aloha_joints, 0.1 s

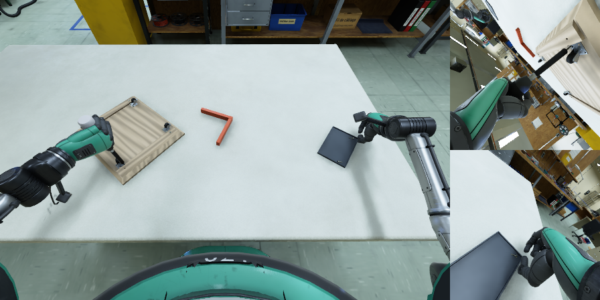R joints 8 33 8 89 20 -56 19, 518 -471 26, 8 -3 -100, 92 -38 8, 1, tips 18 35 106, 19 59 108, 7 43 74, -10 40 66, -21 39 59. L joints -38 53 15 122 -25 5 -22, 462 342 165, 96 27 -9, -25 95 17, 0, tips 35 -64 102, 20 -38 67, 5 -37 67, -9 -33 62, -22 -32 59. Torso joints 280. Base. Head 0 52. Camera 111 0 561, 54 0 -84, 0 -100 0
[-0.665, 0.923, 0.271, 2.129, -0.429, 0.079, -0.376, 0.00, 0.035, -0.064, 0.102, 0.020, -0.038, 0.067, 0.005, -0.037, 0.067, -0.009, -0.033, 0.062, -0.022, -0.032, 0.059, 0.137, 0.577, 0.136, 1.558, 0.354, -0.983, 0.327, 0.01, 0.018, 0.035, 0.106, 0.019, 0.059, 0.108, 0.007, 0.043, 0.074, -0.010, 0.040, 0.066, -0.021, 0.039, 0.059, 0.280, 0.000, 0.000, 0.000, 0.001, 0.908]

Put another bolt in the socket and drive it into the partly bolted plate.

[-0.673, 0.916, 0.276, 2.133, -0.433, 0.082, -0.381, 0.00, 0.035, -0.066, 0.102, 0.021, -0.045, 0.056, 0.005, -0.045, 0.061, -0.011, -0.042, 0.055, -0.023, -0.042, 0.048, 0.137, 0.578, 0.137, 1.559, 0.354, -0.984, 0.327, 0.01, 0.018, 0.036, 0.106, 0.019, 0.059, 0.108, 0.007, 0.043, 0.074, -0.010, 0.040, 0.066, -0.021, 0.039, 0.059, 0.280, 0.000, 0.000, 0.000, 0.003, 0.908]
